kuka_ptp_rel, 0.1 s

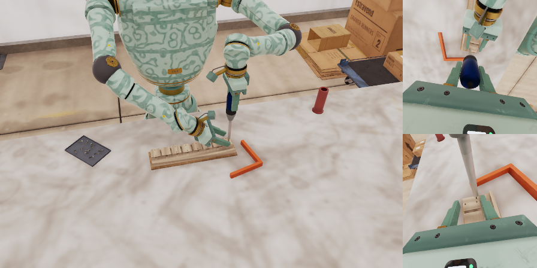R joints 81 6 -120 69 -22 19 -96, 469 130 798, -1 81 -59, 100 0 -1, 47. L joints 79 32 -67 101 125 -133 23, 486 144 978, 0 0 -100, -100 -1 0, 37. Torso joints 317. Base. Camera 1365 -165 1711, -71 16 -69, 22 98 0

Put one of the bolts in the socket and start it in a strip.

R: PTP_REL {A1 -0.47, A2 -0.19, A3 0.16, A4 -0.65, A5 -0.13, A6 0.29, A7 -0.35}
L: PTP_REL {A1 -0.93, A2 -0.29, A3 0.93, A4 0.04, A5 -0.07, A6 -1.04, A7 0.55}
L: GRIP(27.0)
